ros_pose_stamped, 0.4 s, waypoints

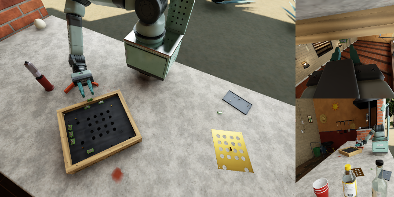R 381 -167 96, 60 79 -8, -80 60 -6, 31. Camera 604 231 644, -51 -19 -84, -44 89 6
pose: {position: {x: 0.3809, y: -0.1671, z: 0.0959}, orientation: {x: -0.345, y: 0.648, z: 0.285, w: 0.617}}
gripper: {position: 0.0312}

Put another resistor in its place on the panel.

pose: {position: {x: 0.3801, y: -0.1676, z: 0.0837}, orientation: {x: -0.316, y: 0.641, z: 0.308, w: 0.627}}
